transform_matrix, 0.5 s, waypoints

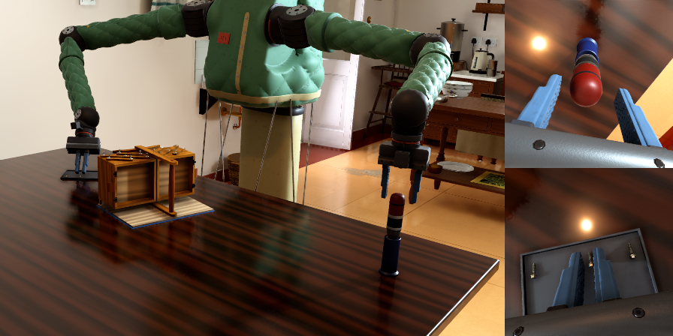R 689 -226 27, 50 44 -75, 66 -75 0, 12. L 650 925 202, 0 0 -100, -26 97 0, 59. Camera 1955 1449 631, -78 -57 -27, -60 80 5
right matrix: 0.560 0.662 0.499 0.689 0.493 -0.750 0.441 -0.226 0.666 -0.001 -0.746 0.027; gripper: 0.012
left matrix: -0.966 -0.259 0.002 0.650 -0.259 0.966 0.002 0.925 -0.003 0.001 -1.000 0.202; gripper: 0.059

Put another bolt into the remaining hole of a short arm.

right matrix: 0.560 0.661 0.499 0.690 0.493 -0.750 0.440 -0.226 0.665 0.000 -0.747 0.019; gripper: 0.000
left matrix: -0.966 -0.259 0.003 0.651 -0.259 0.966 0.002 0.925 -0.003 0.001 -1.000 0.202
